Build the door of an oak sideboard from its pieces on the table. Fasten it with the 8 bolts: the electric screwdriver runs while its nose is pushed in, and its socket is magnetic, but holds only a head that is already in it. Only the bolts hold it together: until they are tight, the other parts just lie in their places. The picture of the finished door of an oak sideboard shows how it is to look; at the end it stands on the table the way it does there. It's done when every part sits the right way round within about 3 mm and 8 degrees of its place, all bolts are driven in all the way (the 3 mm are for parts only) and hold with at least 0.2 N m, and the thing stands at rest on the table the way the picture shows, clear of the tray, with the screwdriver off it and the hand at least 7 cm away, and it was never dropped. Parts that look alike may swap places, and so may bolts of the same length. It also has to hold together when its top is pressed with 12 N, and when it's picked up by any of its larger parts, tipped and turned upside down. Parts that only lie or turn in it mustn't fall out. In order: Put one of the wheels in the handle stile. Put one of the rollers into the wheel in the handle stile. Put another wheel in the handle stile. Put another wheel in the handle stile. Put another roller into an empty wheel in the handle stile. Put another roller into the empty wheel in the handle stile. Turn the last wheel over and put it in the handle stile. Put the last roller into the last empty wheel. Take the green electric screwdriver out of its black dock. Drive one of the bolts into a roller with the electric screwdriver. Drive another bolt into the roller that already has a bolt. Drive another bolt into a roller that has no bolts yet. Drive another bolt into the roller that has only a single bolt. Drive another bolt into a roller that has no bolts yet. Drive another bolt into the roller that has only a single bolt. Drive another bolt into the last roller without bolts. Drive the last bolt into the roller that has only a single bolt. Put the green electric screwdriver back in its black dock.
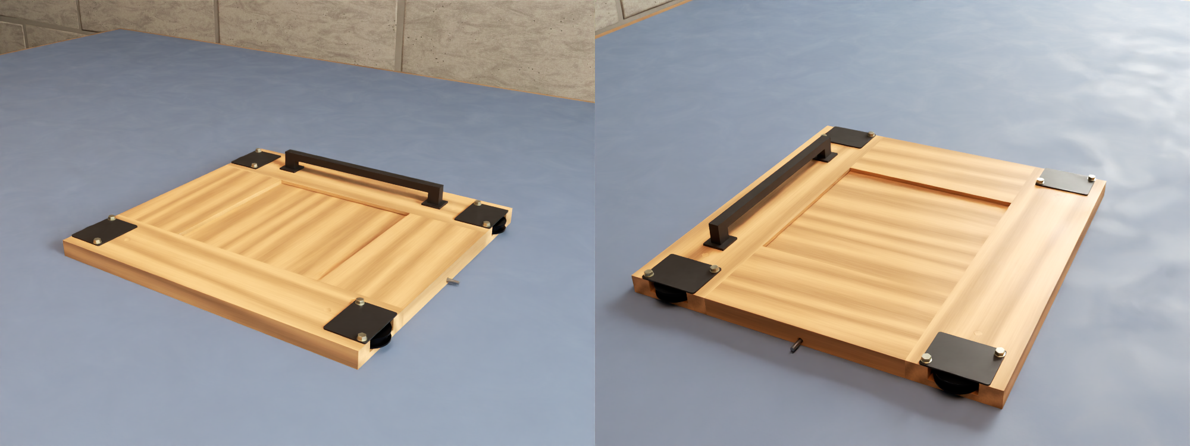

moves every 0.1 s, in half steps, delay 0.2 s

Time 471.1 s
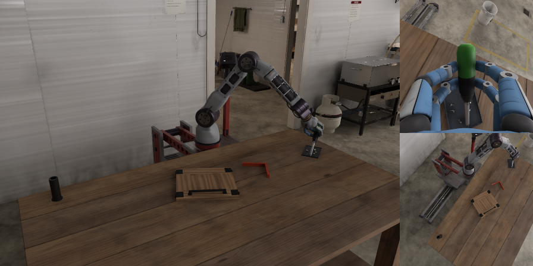C522 R674695722557576533574471439024t518480646i518521646m482520646r482480646e568590728

R501498497i499457474m499459475r499541475
R502502499498502501500i499457474m499459475r499541475
R503506501495500503500i499457474m499459475r499541475
R502512508489498505500i499457474m499459475r499541475
R500516513484494508500i499457474m499459475r499541475
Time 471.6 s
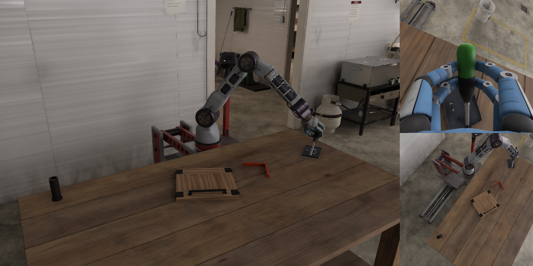C522 R674695720557576530572470437024t518480646i518521646m482520646r482480646e568590728

R500518513484494508500i499457474m499459475r499541475
R499518512484494508500i499457474m499459475r499541475
R501520511484496508500i499457474m499459475r499541475
R502516508486498507500i499457474m499459475r499541475
R501508502491498504500i499457474m499459475r499541475
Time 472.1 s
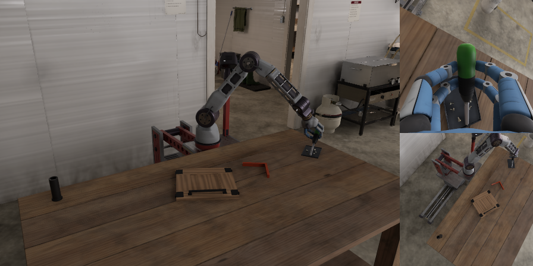C522 R674700724550584521577467445024t518480646i518521646m482520646r482479646e570591732

Ri499457474m499459475r499541475
Ri499457474m499459475r499542475
Ri499457474m499459475r499541475
Ri499457474m499459475r499541475
Ri499457474m499459475r499541475
Ri499457474m499459475r499541475
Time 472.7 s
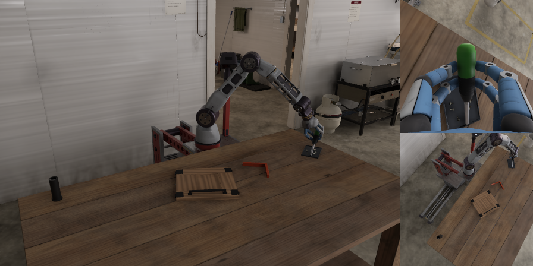C522 R675702724548586517578467448024t518480646i518521646m482520646r482480646e571591734

Ri499457474m499459475r499541475
Ri499457474m499459475r499541475
Ri499457474m499459475r499541475
Ri499457474m499459475r499541475
Ri499457474m499459475r499541475
Ri499457474m499459475r499541475
Ri499457474m499459475r499541475
Ri499457474m499459475r499541475
Ri499457474m499459475r499541475
Ri499457474m499459475r499541475
Ri499457474m499459475r499541475
Ri499457474m499459475r499541475
Ri499457474m499459475r499541475
Ri499457474m499459475r499541475
Ri499457474m499459475r499541475
Ri499457474m499459475r499541475
Ri499457474m499459475r499541475
Ri499457474m499459475r499541474
Ri499457474m499459475r499541474
Ri499457474m499459475r499541475
Ri499457474m499459475r499541475
Ri499457474m499459475r499541475
Ri499457474m499459475r499541474
Ri499457474m499459475r499541474
Ri499457474m499459475r499541475
Ri499457474m499459475r499541475
Ri499457474m499459475r499541475
Ri499457474m499459475r499541474
Ri499457474m499459475r499541474
Ri499457474m499459475r499541475
Ri499457474m499459475r499541475
Ri499457474m499459475r499541475
Ri499457474m499459475r499541474
Ri499457474m499459475r499541474
Ri499457474m499459476r499541475
Ri499457474m499459475r499541475
Ri499457474m499459475r499541475
Ri499457474m499459476r499541475
Ri499457474m499459476r499541475
Ri499457474m499459476r499541475
Ri499457474m499459475r499541475
Ri499457474m499459475r499541475
Ri499457474m499459476r499541475
Ri499457474m499459476r499541475
Ri499457474m499459476r499541475
Ri499457474m499459476r499541475
Ri499457474m499459476r499541475
Ri499457474m499459476r499541475
Ri499457474m499459476r499541475
Ri499457474m499459476r499541475
Ri499457474r499541475
Ri499457474r499541475
Ri499457474r499541475
Ri499457474r499541475
Ri499457474r499541475
Ri499457474r499541475
Ri499457474r499541475
Ri499457474r499541475
Ri499457474r499541475
R500496500i499457474r499541475
R499492503i499457474r499541475
R503486505i499457474r499541475
R503480507i499457474r499541475
R498476501500502500500i499457474r499541475
R489472490504506498500i499457474r499541475
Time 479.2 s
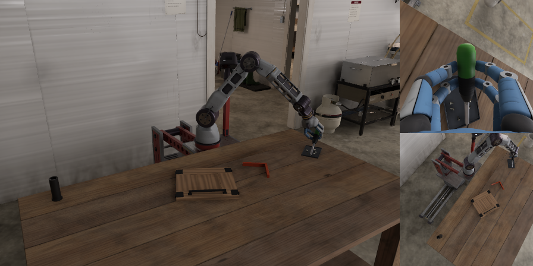C522 R675700725548586517578467447024t518480646i518521646m482520646r482480646e571591734

R476470469508508498500i499457474r499541475
R465468450512512497500i499457474r499541475
R453470434515516495500i499457474r499541475
R446470424516516492500i499457474r499541475
R442472419518516491500i499457474r499541475
